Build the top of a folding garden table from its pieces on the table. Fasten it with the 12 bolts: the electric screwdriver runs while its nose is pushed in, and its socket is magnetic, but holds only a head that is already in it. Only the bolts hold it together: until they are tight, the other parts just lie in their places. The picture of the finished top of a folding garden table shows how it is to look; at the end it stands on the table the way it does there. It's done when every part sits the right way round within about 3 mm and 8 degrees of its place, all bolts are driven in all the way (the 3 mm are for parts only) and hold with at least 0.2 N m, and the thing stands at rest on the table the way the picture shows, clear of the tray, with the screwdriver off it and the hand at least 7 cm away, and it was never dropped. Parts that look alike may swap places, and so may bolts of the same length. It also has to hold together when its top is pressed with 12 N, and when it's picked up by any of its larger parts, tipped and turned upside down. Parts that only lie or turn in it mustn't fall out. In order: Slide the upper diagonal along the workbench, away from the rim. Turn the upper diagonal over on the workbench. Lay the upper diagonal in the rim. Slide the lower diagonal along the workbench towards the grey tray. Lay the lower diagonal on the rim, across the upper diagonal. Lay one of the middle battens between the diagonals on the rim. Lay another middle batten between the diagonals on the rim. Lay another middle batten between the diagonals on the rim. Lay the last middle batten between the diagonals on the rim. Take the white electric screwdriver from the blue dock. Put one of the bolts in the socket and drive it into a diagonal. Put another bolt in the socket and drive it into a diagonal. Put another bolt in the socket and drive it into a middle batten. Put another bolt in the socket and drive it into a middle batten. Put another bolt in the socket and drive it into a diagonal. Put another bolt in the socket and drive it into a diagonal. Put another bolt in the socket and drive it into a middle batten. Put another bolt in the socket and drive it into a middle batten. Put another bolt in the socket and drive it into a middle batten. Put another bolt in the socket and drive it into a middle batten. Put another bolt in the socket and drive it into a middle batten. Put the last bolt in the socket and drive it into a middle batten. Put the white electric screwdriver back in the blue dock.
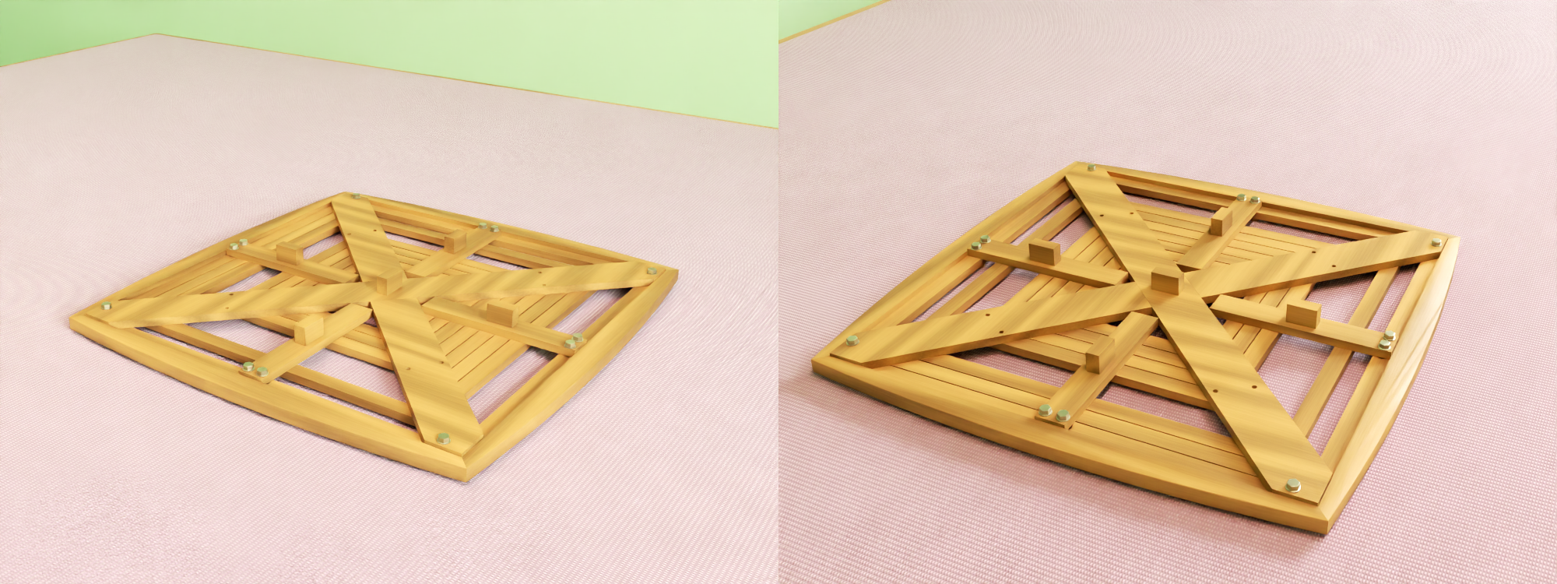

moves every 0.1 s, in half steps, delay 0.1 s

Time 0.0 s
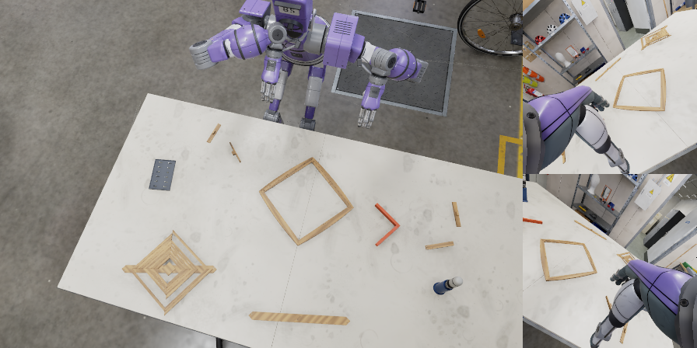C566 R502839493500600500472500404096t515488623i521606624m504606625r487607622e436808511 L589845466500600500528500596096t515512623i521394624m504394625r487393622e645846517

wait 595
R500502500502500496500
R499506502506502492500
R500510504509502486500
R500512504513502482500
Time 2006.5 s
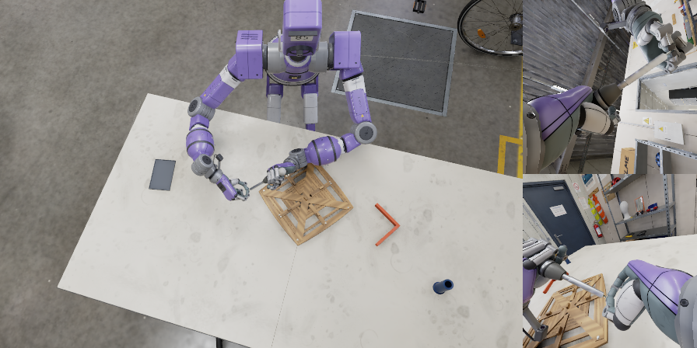C566 R474891403581557513515500401000t519541605i519552606m507545565r490543558e423878494 L501861392494483402573567484000t535436602i520461567m505462566r490465560e594873459

R496502498t499502499i500499500 Lm501492494
R498502499i500499500
hold
R500500500
R500498500t500502499
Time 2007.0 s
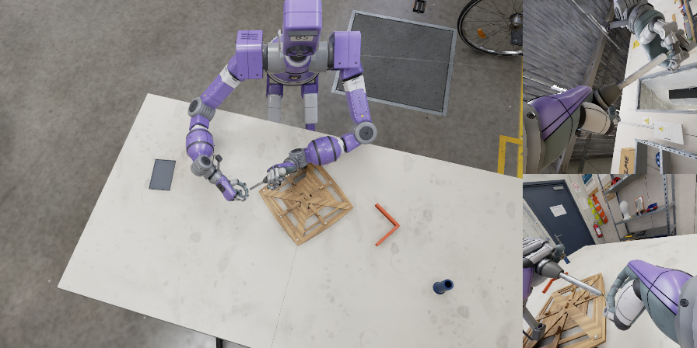C566 R474892403581557513515500401000t518541605i519551606m507545565r490543558e423878494 L501861392494484402573567484000t535436602i520461567m506462566r490465560e594873459

hold
hold
Lr499492494
Lm499492493
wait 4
Lm500492494
Lr500492494
hold
Li500492491
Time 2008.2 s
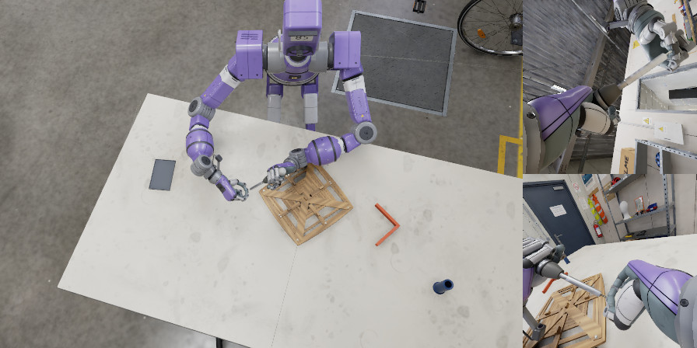C566 R474892403581557513515500401000t518541605i519552607m507545565r490543558e423878494 L501861392494484402573567484000t535436602i520461567m505462566r491465560e594873459

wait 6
Lm501492493
Li501492491
hold
hold
hold
Lr499493494
hold
Lm499492494
hold
hold
hold
Lr499493493
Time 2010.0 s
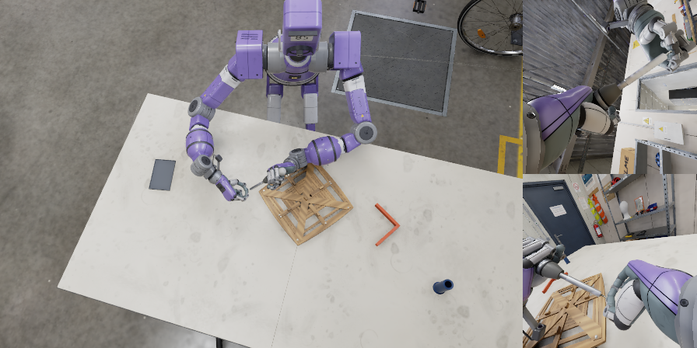C566 R474892403581557513515500401000t518541605i519552607m507545565r490543558e423878494 L501861392494484402573567484000t535436602i520461567m505462566r490465560e594873459

hold
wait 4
Lm501493493
Li501492490
hold
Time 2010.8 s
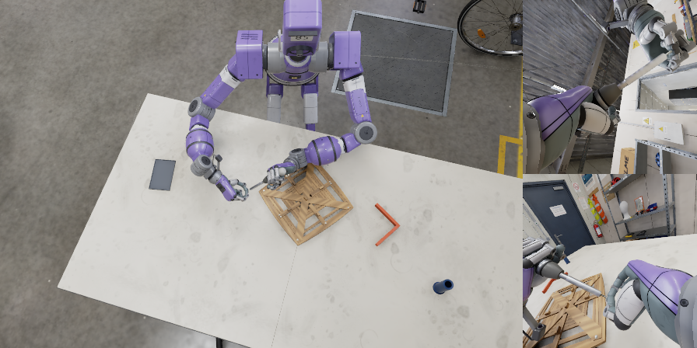C566 R474892403581557513515500401000t518541605i519552607m507545565r490543558e423878494 L501861392494484402573567484000t535436602i520461567m506463566r490465560e594873459

hold
Lm500492494r500492494
Li501492491
hold
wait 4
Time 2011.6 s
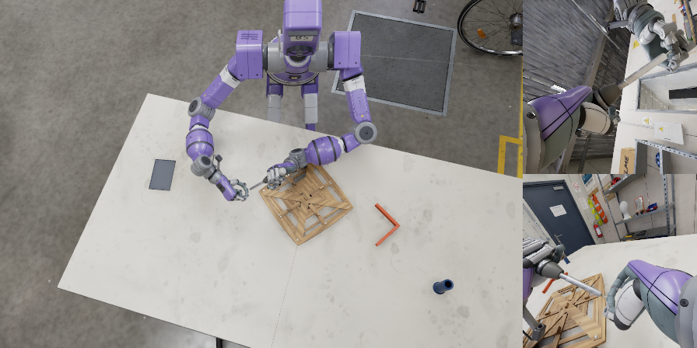C566 R474892403581557513515500401000t518541605i519552607m507545565r490543558e423878494 L501861392494484402573567484000t535436602i520462566m506463566r491465560e594873459

Lr499492495
Lm499492494
hold
hold
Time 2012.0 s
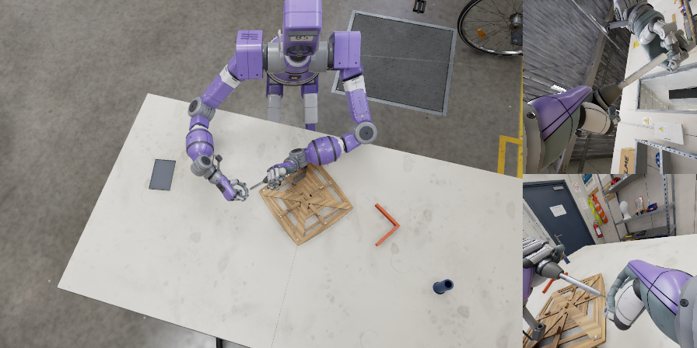C566 R474892403581557513515500401000t518541605i519552607m507545565r490543558e423878494 L501861392494484402573567484000t535436602i520462566m505462566r490465560e594873459

hold
hold
Lm500492494
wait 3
Li501492491r499493494
hold
hold
Lm501492494
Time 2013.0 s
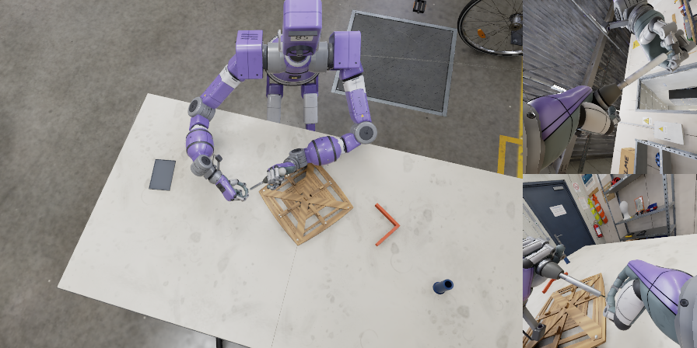C566 R474892403581557513515500401000t518541605i519552607m507545565r490543558e423878494 L501861392494484402573567484000t535436602i520462566m506462566r490465560e594873459

hold
hold
hold
Lr500493493
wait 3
Lm499492493
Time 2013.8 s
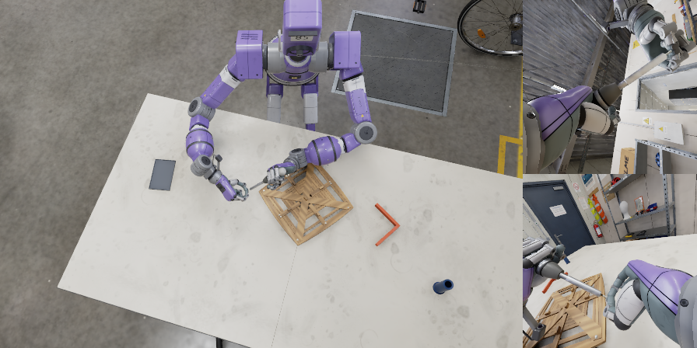C566 R474892403581557513515500401000t518541605i519552607m507545565r490543558e423878494 L501861392494484402573567484000t535436602i520462566m505463566r491465560e594873459

hold
Lr499492494
hold
L505496498i500491492
Rt499500500i500501500m500499503r500499503 L521488497502498496500
R498502499t499497501i499505501m499499504r500498506 L541486488504496491500m500492494
R496506498t499495501i499506501m499499508r500498507 L557496474507492481500
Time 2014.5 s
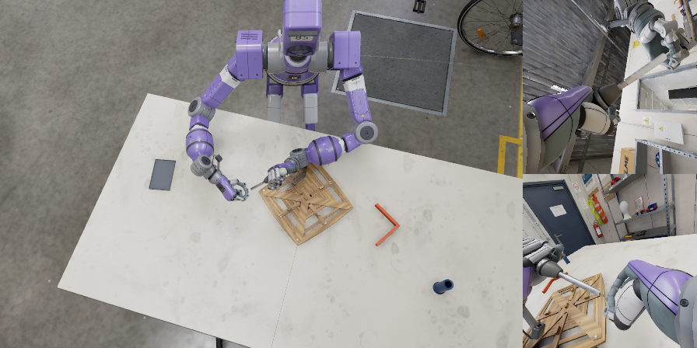C566 R474892403581557513515500401000t518541605i519552607m507544567r490542559e423878494 L504860391495484401574565485000t535436602i520461567m505462566r490465560e598872460

R499510497499498502500t500496501r500499505 L568508459508488473500
R515508496499496506500r500500503 L574512451509486467500i501492491e556460502
R531506495497496512500 L576510452511486468500
R545506495496494513500m500500501 L576514452511486468500
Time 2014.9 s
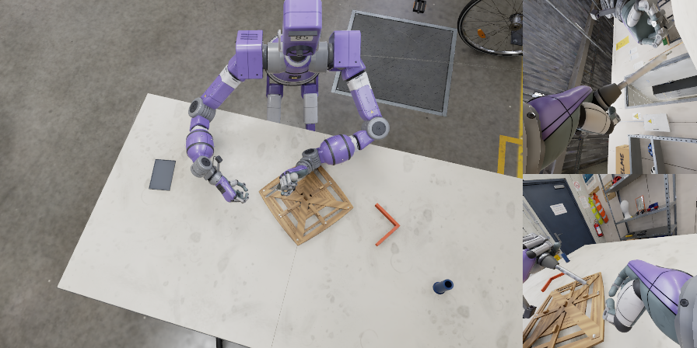C566 R475893402579560514517500401000t517537606i518558608m506543573r490540566e424878492 L518862383501490401587549495000t535436602i520461567m505462566r490465560e609865461

R548506492495492515500 L576516452513484468500e541456502
R551506491497492516500 L574518451513484468500
R551508491497492516500 L578516448513484468500
R549510490495492515500 L576514452515486469500e527450499
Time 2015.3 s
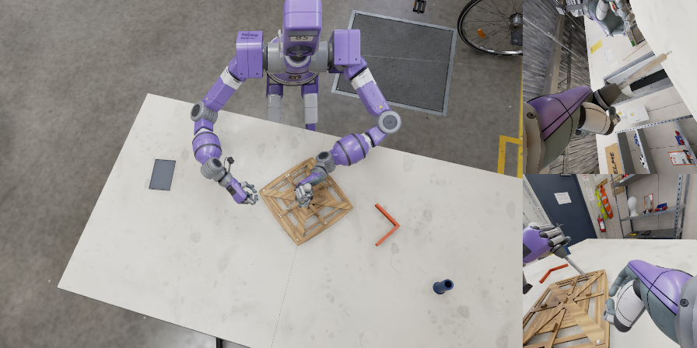C566 R485895401571568516522499403000t517536607i518558608m506543574r490541566e427878487 L535866373510496401596528508000t535436602i520461567m505462566r490465560e617856461

R549508490495492515500 L576510452515486469500
R551506491495492515500 L571514454516486470500
R551506491497492516500 L565520456516486472500
R546506491496494513500 L549526468512490479500i501492491
